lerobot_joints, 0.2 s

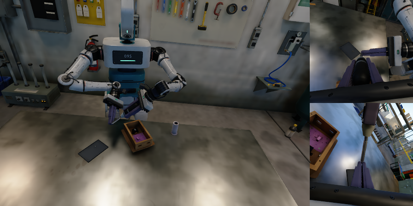R joints 70 30 -108 128 0 -104 -118, 487 -120 151, 89 -12 -45, 23 -72 66, 2. L joints 68 19 -53 73 98 -85 -32, 519 -28 241, -14 -69 -71, -96 -7 26, 34. Torso joints 365. Base. Camera 1312 -71 855, -80 20 -56, 19 98 9
{"right_j1.pos": 70.4, "right_j2.pos": 29.5, "right_j3.pos": -108.0, "right_j4.pos": 127.6, "right_j5.pos": 0.0, "right_j6.pos": -104.2, "right_j7.pos": -117.9, "right_grip.pos": 1, "left_j1.pos": 68.4, "left_j2.pos": 18.9, "left_j3.pos": -52.6, "left_j4.pos": 73.0, "left_j5.pos": 97.5, "left_j6.pos": -85.3, "left_j7.pos": -32.5, "left_grip.pos": 27, "t1.pos": 365.4, "forward.pos": 0.0, "left.pos": 0.0, "turn_left.pos": 0.0}

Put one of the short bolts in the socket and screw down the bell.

{"right_j1.pos": 70.6, "right_j2.pos": 29.4, "right_j3.pos": -107.8, "right_j4.pos": 127.6, "right_j5.pos": 0.1, "right_j6.pos": -104.1, "right_j7.pos": -118.1, "right_grip.pos": 0, "left_j1.pos": 68.4, "left_j2.pos": 18.9, "left_j3.pos": -52.7, "left_j4.pos": 73.3, "left_j5.pos": 97.5, "left_j6.pos": -85.0, "left_j7.pos": -26.9, "left_grip.pos": 19, "t1.pos": 365.5, "forward.pos": 0.0, "left.pos": 0.0, "turn_left.pos": 0.0}
